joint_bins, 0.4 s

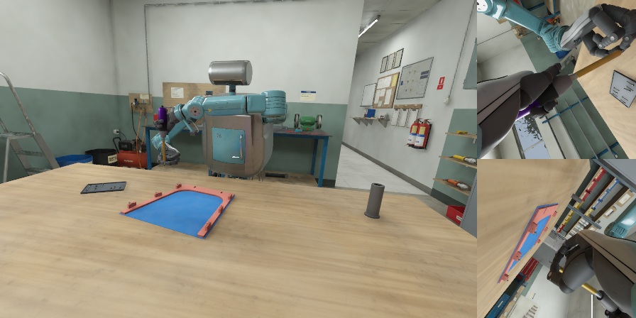R joints 23 50 -32 128 58 -20 -93, 516 -117 105, 95 25 -19, -26 97 -1, 0, tips 19 40 106, 20 53 108, 6 46 62. L joints 112 17 -97 94 123 -15 -105, 550 -155 251, 68 -64 -37, 70 72 4, 0, tips 66 -96 79, 21 -30 75, 5 -27 62. Torso joints 188. Base. Camera 1193 523 353, -89 -39 -24, -41 91 4

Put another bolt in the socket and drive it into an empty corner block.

128 128 128 128 128 128 128 0 128 128 128 128 128 128 128 128 128 131 128 123 130 127 134 134 1 128 128 128 128 128 128 128 128 128 128 128 128 128
